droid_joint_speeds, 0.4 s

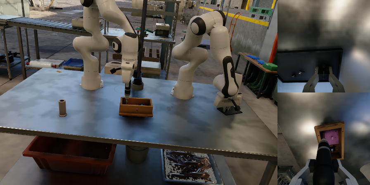R joints 18 2 21 135 0 42 -46, 453 -41 976, 0 1 -100, -100 8 0, 34. L joints 6 29 -42 154 75 18 95, 263 636 776, -4 0 -100, 37 -93 -2, 2. Camera 1668 50 1460, -91 -2 -40, -6 99 9

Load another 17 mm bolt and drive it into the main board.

[0.00, -0.02, 0.00, -0.01, 0.01, 0.03, -0.02, 0.70, 0.00, 0.00, 0.00, 0.00, 0.00, 0.00, 0.00, 1.00]
